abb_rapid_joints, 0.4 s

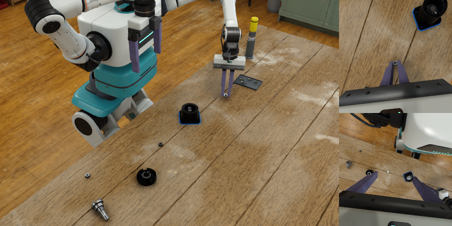R joints -12 140 60 119 -30 91 -117, 257 -165 327, 0 0 -100, 0 100 0, 128. L joints 108 48 -120 113 -83 58 -11, 437 172 27, 7 -19 -98, -94 -33 -1, 15. Torso joints 257. Base. Camera 850 -1059 982, -38 67 -64, 87 49 0
T_ROB_R: MoveAbsJ [-12.1,140.1,59.8,118.8,-29.7,91.2,-117.3], vmax, fine, tool0;
T_ROB_R: g_MoveTo 128.0;
T_ROB_L: MoveAbsJ [108.1,47.7,-120.3,112.7,-82.6,58.5,-10.6], vmax, fine, tool0;
T_ROB_L: g_MoveTo 15.2;
Set_torso [256.5];
Set_base [0.0,0.0,0.0];

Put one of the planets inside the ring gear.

T_ROB_R: MoveAbsJ [-12.1,140.2,59.8,118.8,-29.7,91.2,-117.2], vmax, fine, tool0;
T_ROB_L: MoveAbsJ [104.0,57.5,-119.6,115.6,-83.9,48.7,-17.2], vmax, fine, tool0;
T_ROB_L: g_MoveTo 30.2;
Set_base [0.0,-0.1,0.0];
